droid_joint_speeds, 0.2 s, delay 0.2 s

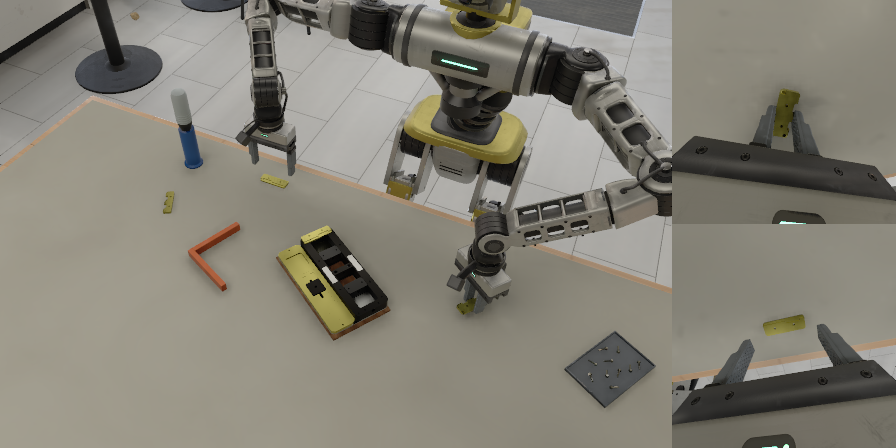R joints 102 103 -125 133 -109 75 -148, 245 -379 818, 0 0 -100, 3 -100 0, 89. L joints 89 43 -117 110 -101 65 33, 390 180 782, 0 1 -100, -59 -81 -1, 24. Torso joints 376. Base. Camera 1163 249 1799, -61 -30 -74, -45 89 0

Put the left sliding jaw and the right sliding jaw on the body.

[-0.30, -0.20, -0.11, -0.17, -0.19, -0.41, 0.12, 0.26, 0.00, 0.02, 0.00, 0.02, 0.00, 0.00, 0.00, 1.00, 0.015, 0.000, 0.000, 0.00]
